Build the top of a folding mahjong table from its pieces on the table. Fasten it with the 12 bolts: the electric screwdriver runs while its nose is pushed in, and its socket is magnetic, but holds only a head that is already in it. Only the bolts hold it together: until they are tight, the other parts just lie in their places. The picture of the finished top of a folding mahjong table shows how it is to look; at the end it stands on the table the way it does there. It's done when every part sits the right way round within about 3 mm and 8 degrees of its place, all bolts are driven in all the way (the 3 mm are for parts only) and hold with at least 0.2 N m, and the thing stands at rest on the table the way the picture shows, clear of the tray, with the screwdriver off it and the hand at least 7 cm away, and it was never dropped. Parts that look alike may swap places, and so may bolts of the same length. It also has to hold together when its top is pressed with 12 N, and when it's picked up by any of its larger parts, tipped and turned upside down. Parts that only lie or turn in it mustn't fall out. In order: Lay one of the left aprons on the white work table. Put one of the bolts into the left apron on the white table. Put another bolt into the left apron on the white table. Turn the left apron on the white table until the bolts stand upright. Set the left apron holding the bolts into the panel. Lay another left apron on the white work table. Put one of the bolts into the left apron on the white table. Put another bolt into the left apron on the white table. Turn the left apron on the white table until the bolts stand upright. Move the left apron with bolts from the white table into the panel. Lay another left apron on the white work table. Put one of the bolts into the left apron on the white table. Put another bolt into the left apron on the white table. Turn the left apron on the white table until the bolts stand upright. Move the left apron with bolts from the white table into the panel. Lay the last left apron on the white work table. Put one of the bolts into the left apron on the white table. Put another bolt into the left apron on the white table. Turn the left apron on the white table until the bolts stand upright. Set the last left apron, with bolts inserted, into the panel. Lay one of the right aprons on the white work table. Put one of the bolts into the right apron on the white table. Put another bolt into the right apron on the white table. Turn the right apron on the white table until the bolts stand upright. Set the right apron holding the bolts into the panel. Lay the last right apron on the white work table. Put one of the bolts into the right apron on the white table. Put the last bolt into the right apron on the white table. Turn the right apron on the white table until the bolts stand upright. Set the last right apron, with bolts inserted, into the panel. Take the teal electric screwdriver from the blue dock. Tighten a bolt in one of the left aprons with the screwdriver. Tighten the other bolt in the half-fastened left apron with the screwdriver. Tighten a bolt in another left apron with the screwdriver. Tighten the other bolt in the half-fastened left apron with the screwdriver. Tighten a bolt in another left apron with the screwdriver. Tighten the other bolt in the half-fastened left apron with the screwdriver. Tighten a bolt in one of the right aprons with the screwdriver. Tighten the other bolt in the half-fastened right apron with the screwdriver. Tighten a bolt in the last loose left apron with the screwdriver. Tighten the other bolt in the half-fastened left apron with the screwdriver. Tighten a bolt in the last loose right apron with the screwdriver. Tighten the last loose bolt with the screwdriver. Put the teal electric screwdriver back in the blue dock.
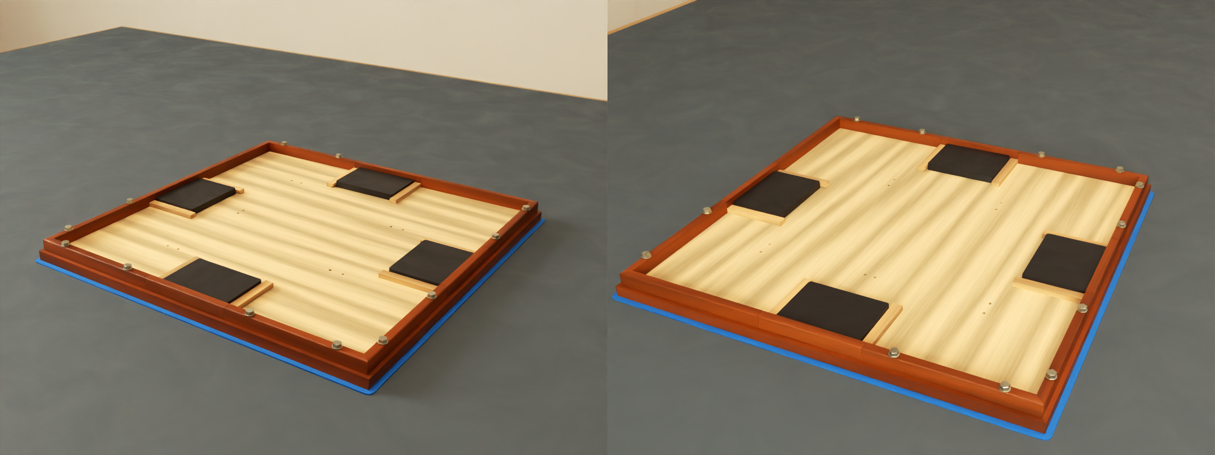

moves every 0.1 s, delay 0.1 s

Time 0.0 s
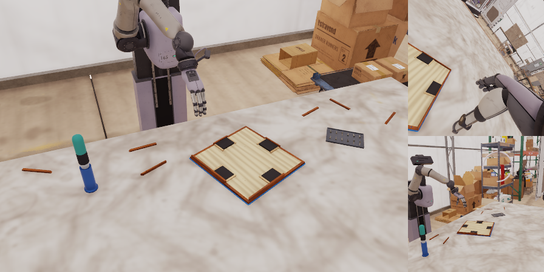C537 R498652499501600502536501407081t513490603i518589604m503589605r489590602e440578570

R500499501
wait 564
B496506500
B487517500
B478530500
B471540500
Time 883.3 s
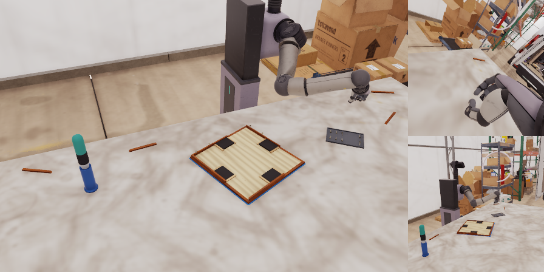C537 R661699578487597521582499557005t515527590i515552592m506537562r492534555e586681585

R474500442499510500500
R475500443499510500500
R479506453500508500500
R485515468499505501500
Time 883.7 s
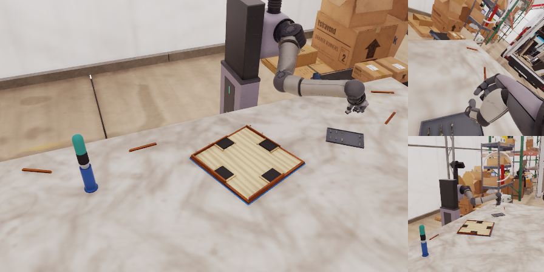C537 R652699557489597523588499547005t515527590i515552592m506537562r492534555e585675583

R492525483499503501500
R497531493
R499531499
R500527501
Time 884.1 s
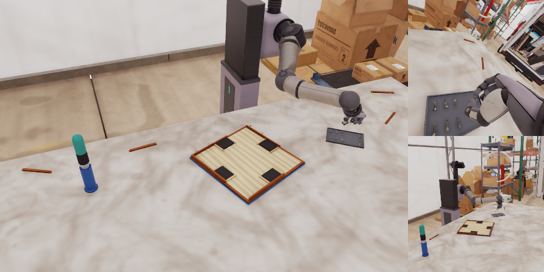C537 R648706548490597523591499543005t515527590i515552592m506537562r492534555e586675582

R501521502e504510503
R501514501
R501508501
hold
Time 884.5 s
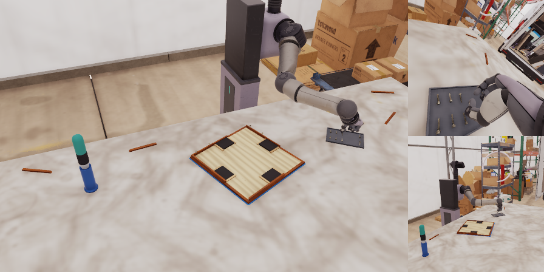C537 R648715548490597523591499542005t515527590i515552592m506537562r492534555e587678583

hold
hold
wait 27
R497501504500501500500
R493504508500502500500
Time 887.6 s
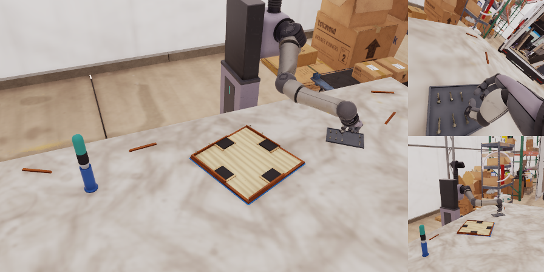C537 R648716548490597523591499542005t515527590i515552592m506537562r492534555e587678584

R485508515500505500500
R479511520500507500500
R481513518500507500500e469508516
R488513512e478498508
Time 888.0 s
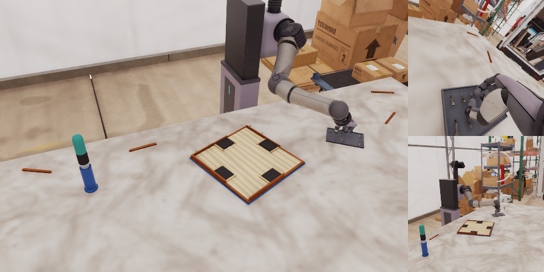C537 R642719553492597523593500536005t515527590i515552592m506537562r492534555e577682588

R495511505
R499507502
R500503501
hold
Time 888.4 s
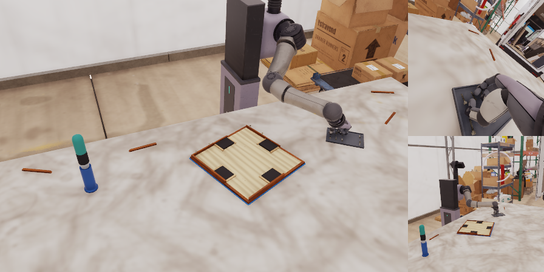C537 R641722554492597524594500535005t515527590i515552592m506537562r492534555e574681589

R501500501
R501500501
hold
hold
hold
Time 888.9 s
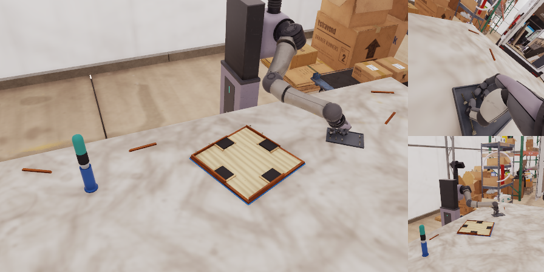C537 R641723554492597524594499535005t515527590i515552592m506537562r492534555e574681589

hold
R500500501
hold
Rt500502500i501498499
Rt500504498i501496498m500500499r500500499
R500501501t500507497i501494497m500500497r500500497
hold
R501500501500501499500t500503500i500498500m500500497
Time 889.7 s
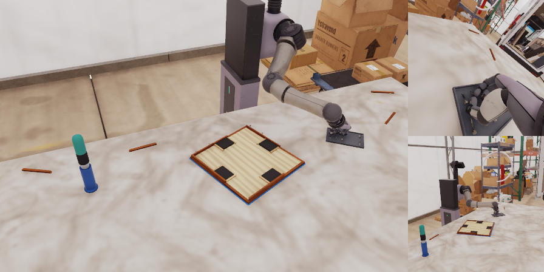C537 R641723554492597524594499535000t515532588i516547589m506537560r492534553e574681589

Rt500502500i500498500m500500497r500500498
Rt500502500i500498500r500500498
R500500501t500501500i500499500m500500497r500500498
Rt500502500i500498500r500501498
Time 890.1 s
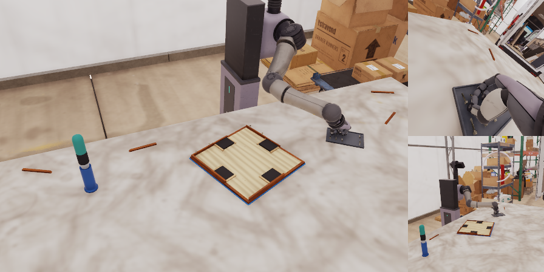C537 R641723554493597524594499534000t515534588i516546590m506537557r492534551e574681589

Rm500500498
Rt500501500i500499500m500501499
R501501501t500500501i500500501
Rt500502500i500498500m500500501
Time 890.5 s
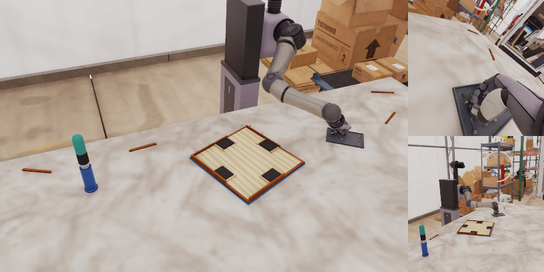C537 R641723554493597524594498534000t515534589i516546590m506537555r492535549e574681589

hold
Rr500500501
R500501501
hold
